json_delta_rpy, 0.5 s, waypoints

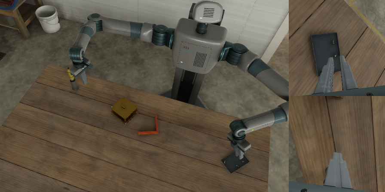R 442 -623 216, 0 0 -100, 95 -30 0, 0. L 559 416 113, 10 35 -93, 63 70 34, 16. Base. Camera 1239 27 1468, -54 -17 -82, -32 95 2

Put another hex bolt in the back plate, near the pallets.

{"right": {"position": {"x": 0.0, "y": -0.1, "z": -0.2}}, "left": {"position": {"x": 6.5, "y": -8.0, "z": -27.4}, "rotation": {"roll": 15.1, "pitch": 21.1, "yaw": -34.8}}, "base": {"forward": 0.1, "left": 0.1, "turn_left": 0.0}}
